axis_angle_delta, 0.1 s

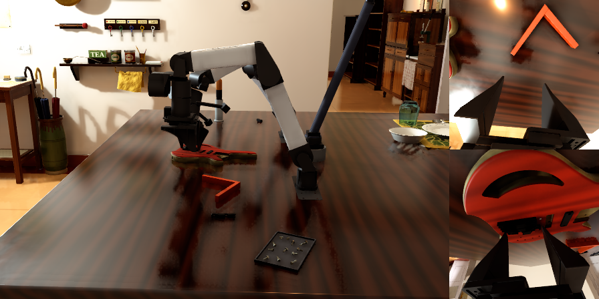R 448 7 801, 14 42 -90, -95 32 0, 67. L 400 297 889, 3 2 -100, 1 100 2, 75. Camera 263 1599 1262, 4 -96 -28, -100 -4 1

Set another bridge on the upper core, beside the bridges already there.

right position: 0.3 -0.1 0.2; rotation: 0.47 -0.80 -0.38 0.4
left position: 0.0 0.0 0.0
